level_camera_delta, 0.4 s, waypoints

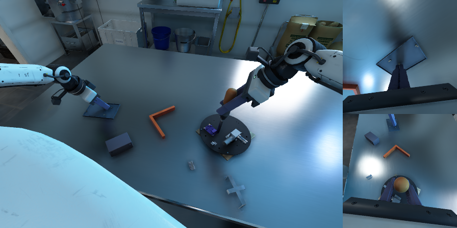R 181 396 397, -44 87 24, 46 -1 89, 34. L -314 539 544, 25 91 33, -79 -1 62, 2. Base. Head 33 47. Camera 1318, 0 74 68, 100 0 0

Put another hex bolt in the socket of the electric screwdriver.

R500502500500500500466 L500501500500500500498 B500500500 E499500
